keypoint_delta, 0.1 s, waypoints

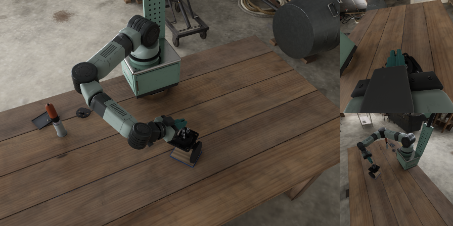R 68 888 681, 71 40 57, 62 1 -78, 5. Camera 1113, 1 77 64, 100 -2 0

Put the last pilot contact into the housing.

R503508503503498497497498504
